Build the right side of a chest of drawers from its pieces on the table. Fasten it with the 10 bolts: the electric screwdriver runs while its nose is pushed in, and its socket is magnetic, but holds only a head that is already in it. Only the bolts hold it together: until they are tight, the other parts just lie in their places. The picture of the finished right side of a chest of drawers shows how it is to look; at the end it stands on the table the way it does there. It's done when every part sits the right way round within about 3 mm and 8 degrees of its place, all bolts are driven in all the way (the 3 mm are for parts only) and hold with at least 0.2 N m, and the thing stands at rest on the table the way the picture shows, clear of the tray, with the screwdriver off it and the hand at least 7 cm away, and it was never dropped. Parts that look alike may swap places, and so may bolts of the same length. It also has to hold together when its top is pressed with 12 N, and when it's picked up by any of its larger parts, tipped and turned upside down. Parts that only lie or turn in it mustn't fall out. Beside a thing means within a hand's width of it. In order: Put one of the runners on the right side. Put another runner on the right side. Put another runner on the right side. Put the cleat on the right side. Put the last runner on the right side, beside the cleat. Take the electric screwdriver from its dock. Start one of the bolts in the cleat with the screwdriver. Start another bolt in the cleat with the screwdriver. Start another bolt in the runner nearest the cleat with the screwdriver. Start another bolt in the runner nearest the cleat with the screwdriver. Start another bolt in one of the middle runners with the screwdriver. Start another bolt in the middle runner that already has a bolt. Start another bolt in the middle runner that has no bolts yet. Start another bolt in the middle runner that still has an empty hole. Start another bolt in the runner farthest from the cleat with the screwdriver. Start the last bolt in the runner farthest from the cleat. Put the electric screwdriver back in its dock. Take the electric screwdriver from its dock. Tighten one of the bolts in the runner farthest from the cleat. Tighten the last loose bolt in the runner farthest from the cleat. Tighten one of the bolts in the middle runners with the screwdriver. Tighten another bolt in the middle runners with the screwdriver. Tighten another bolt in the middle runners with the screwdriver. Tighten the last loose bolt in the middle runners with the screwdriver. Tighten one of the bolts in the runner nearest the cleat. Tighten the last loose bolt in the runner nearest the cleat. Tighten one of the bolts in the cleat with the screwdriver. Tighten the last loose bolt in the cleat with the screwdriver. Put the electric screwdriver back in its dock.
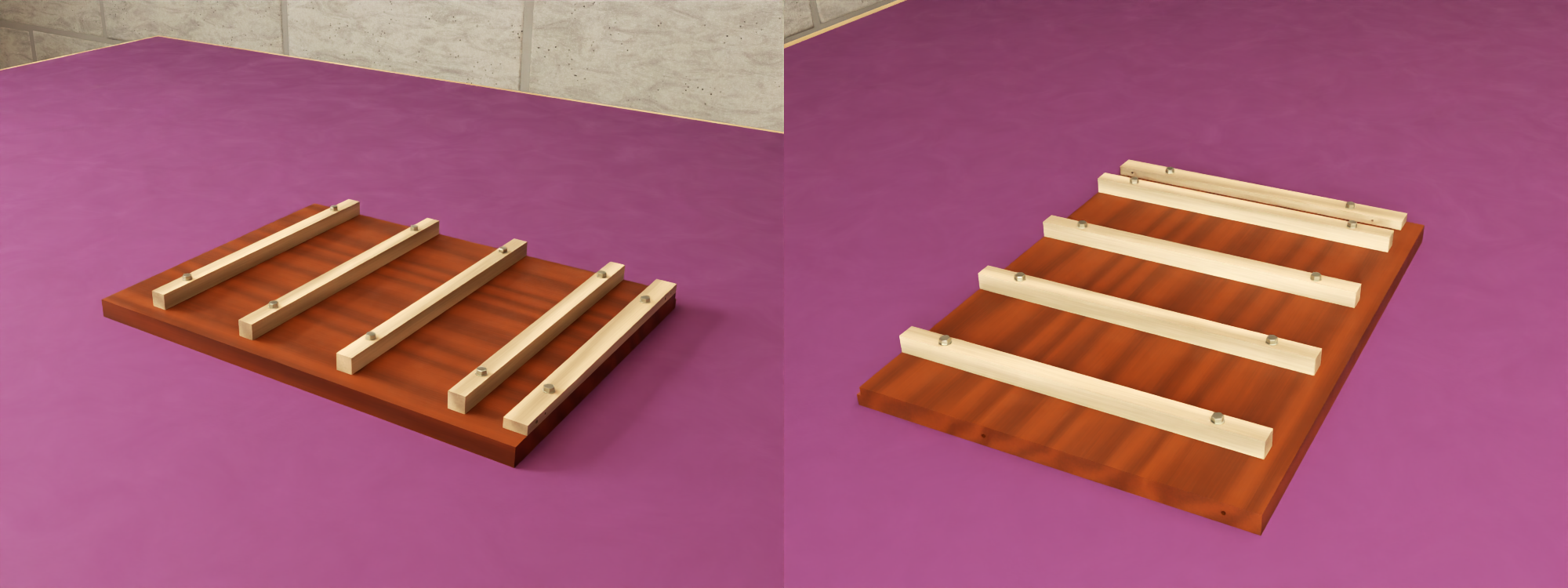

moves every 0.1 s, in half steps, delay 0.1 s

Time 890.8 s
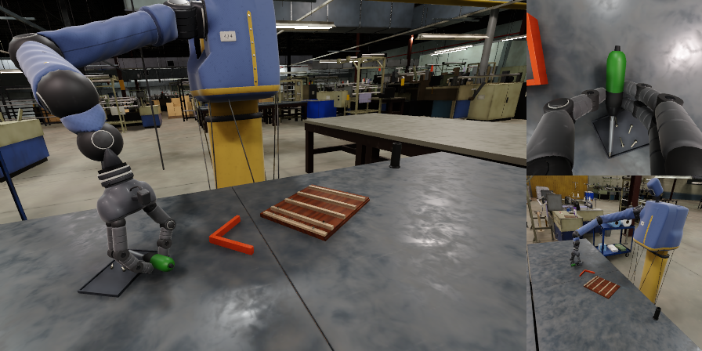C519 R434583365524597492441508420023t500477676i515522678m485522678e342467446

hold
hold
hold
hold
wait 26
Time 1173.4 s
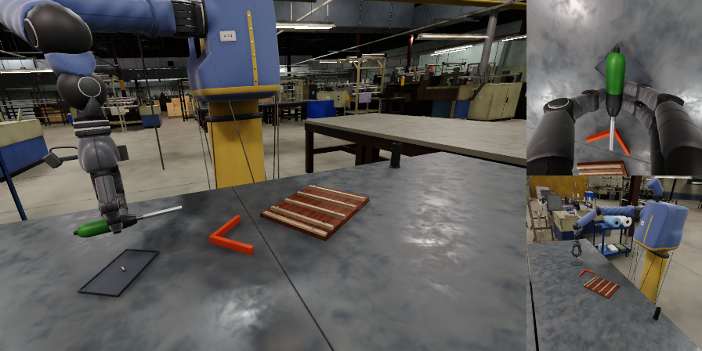C519 R419560365504599490437510577023t500477676i515522677m485522677e339436440

R526500458489422507500
R528498457489422507500
R528498457489422507500
R526502458488424509500
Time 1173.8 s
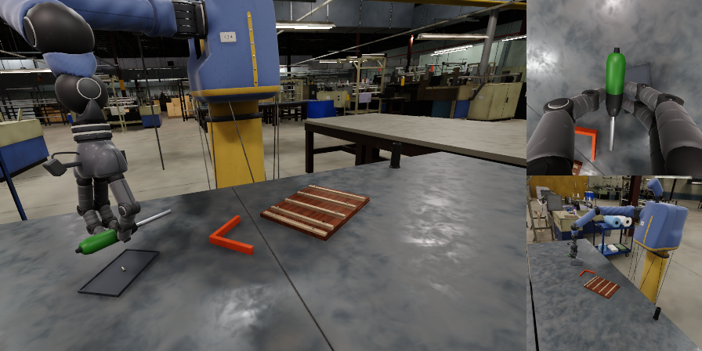C519 R424561355507599487405511530023t500477676i515522677m485522677e346434435

R528504459488422510500
R527508461488424510500e540490478
R528510459488426509500
R526516456488430510500
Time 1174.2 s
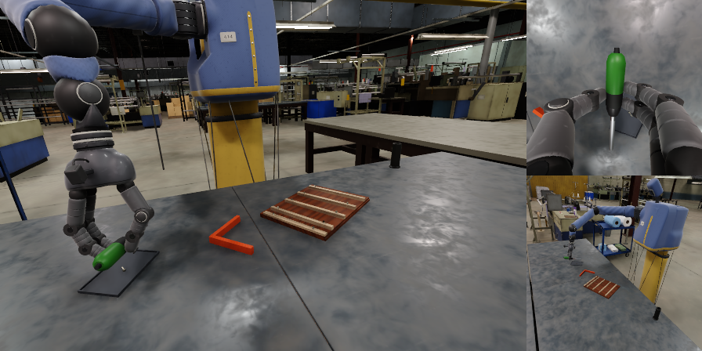C519 R430564346508598483403504475023t500477676i515522677m485522677e354431431

R527530461490442509500
R523540466492462505500
R513544477495480502500
R505542493
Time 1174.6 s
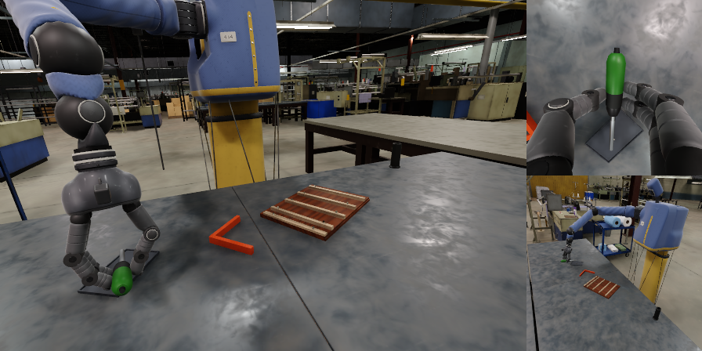C519 R434573338510598481415498447023t500477676i515522677m485522677e363435427

R499532504
R497520508
R498506506
hold
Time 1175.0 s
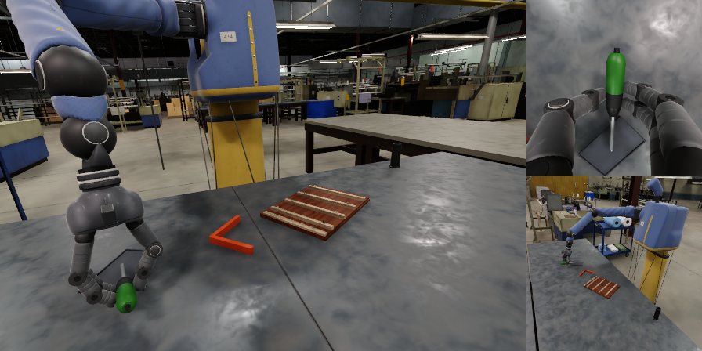C519 R434578338510598480416498447023t500477676i515522677m485522677e364437427

hold
hold
hold
R501496503
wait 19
Rm500482494
hold
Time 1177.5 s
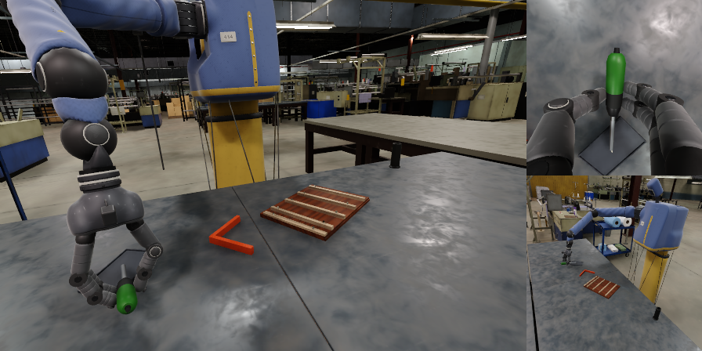C519 R434578338510597480415498447023t500477676i515522677m485522677e364438427

hold
hold
hold
Rm500481493
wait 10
R501500503
R501506504
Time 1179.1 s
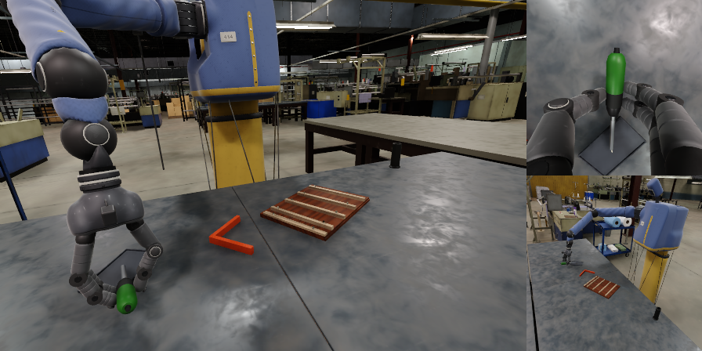C519 R434578338510597480415498447023t500477676i515522677m485523677e364438427

R501512504
R501512504
R501508504
R501502504
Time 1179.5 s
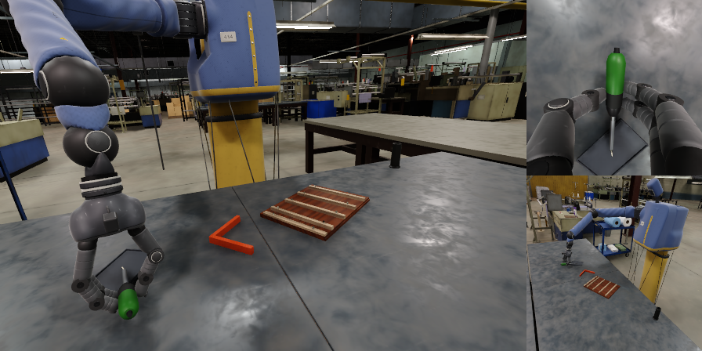C519 R434582338510598480415498447023t500477676i515522677m485523677e365440427

R501498504
hold
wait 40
R498494506
R497494508
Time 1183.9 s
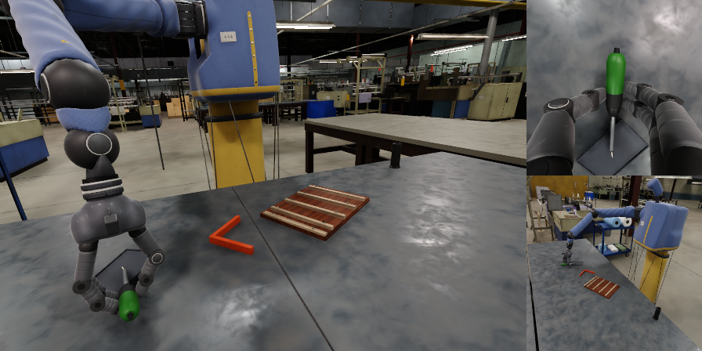C519 R434582339510598480415498447023t500477676i515522678m485523677e365440427

R497494509500498500500
R498496512
R494496517500496500500
R493496521500496500500
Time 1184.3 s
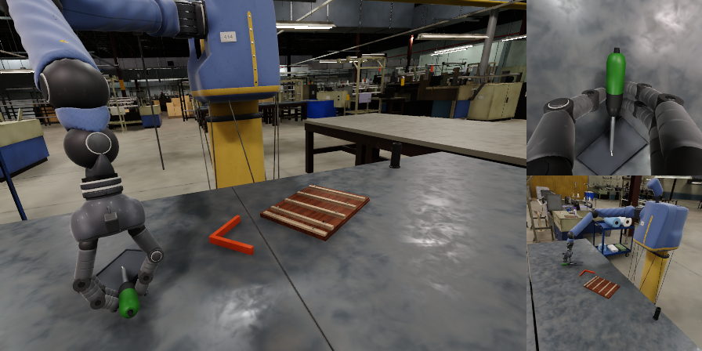C519 R433582340510598480416498446023t500477676i515522677m485523677e363440427

R491494520500496500500
R491494520500496500500
R489494519
R486496516500502500500
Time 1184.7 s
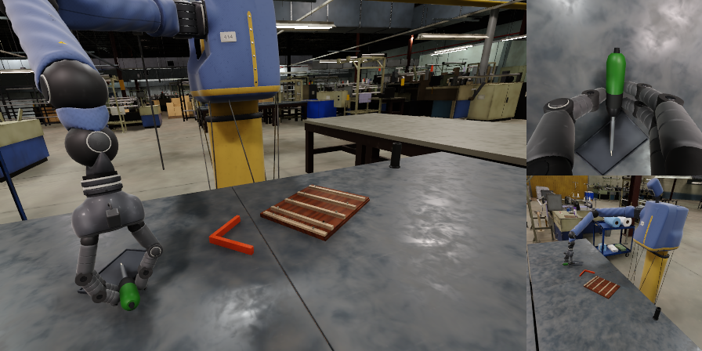C519 R431582344511598481418498443023t500477676i515522677m485523677e358439429

R479496511500508500500
R474496508500514500500
R473496505500518500500
R473496503500520500500
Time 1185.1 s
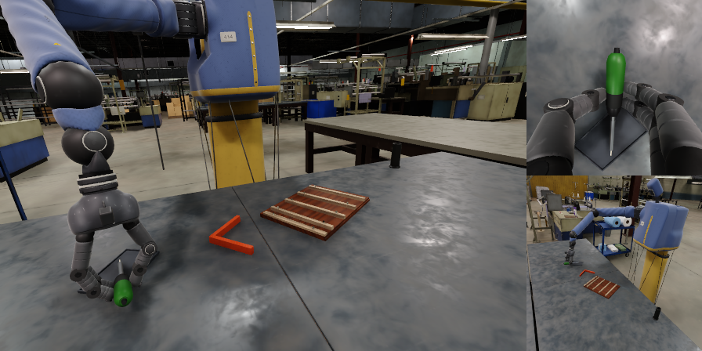C519 R427582346510598480415498448023t500477676i515522677m485523677e355439431

R474496501499520502500
R474494501499520502500
R476494502500520500500t500524490
R476494506498520499500
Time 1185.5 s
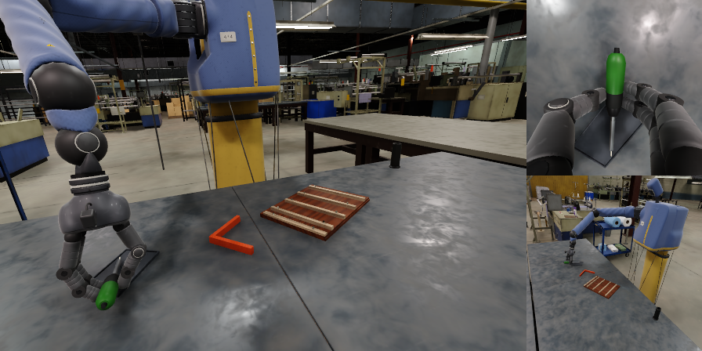C519 R420582346506598479407497462023t500477676i515522677m485523677e352440432

R480494510498518499500
R483496513500514500500
R487496512499510502500
R493496514499508502500
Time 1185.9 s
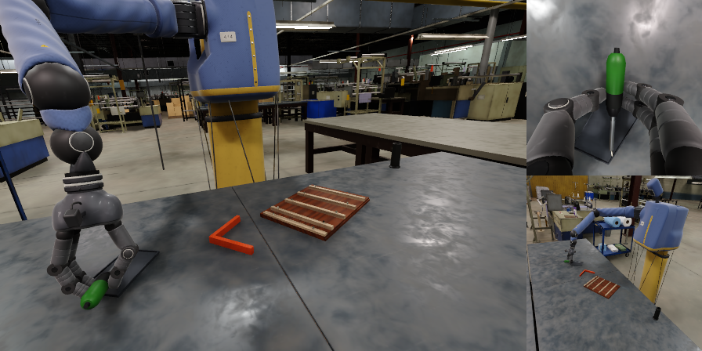C519 R416582347504598478404498473023t500477676i515522677m485523677e350440434

R498494516
R500494517500502500500
R502494513
hold
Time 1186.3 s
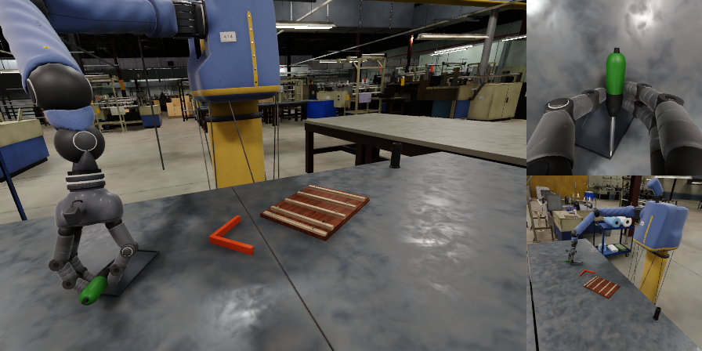C519 R415582350502598478403497476023t500477676i515522677m485523677e347440435

hold
hold
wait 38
R499496504500502500500
R493496502500508500500
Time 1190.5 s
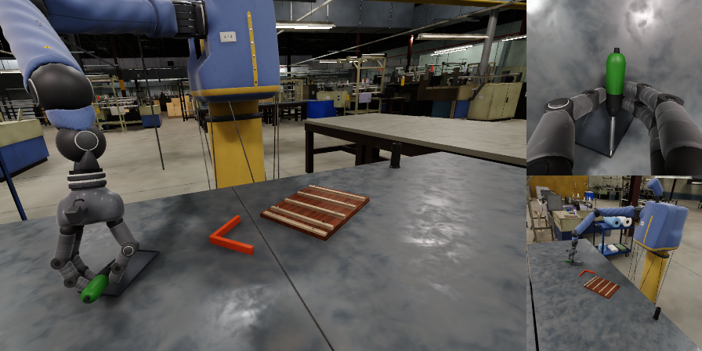C519 R415582350502598478403497476023t500477676i515522677m485523677e347440435

R489496500500512500500
R492494504e503500499
R497494509
hold
